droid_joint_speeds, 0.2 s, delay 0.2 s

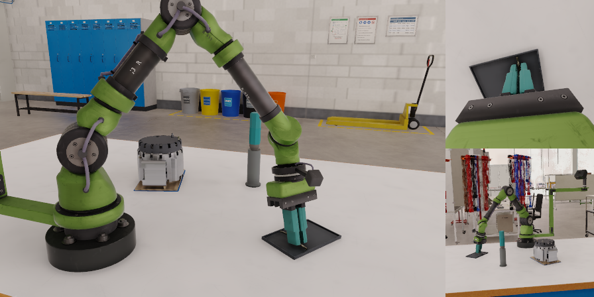R joints 52 33 -12 111 -24 36 -110, 151 -392 20, -17 -20 -97, -77 63 0, 8. Camera -504 -452 383, 91 31 -26, 33 -94 1

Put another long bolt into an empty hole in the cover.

[-0.09, -0.02, -0.03, 0.15, -0.01, -0.13, 0.15, 1.00]
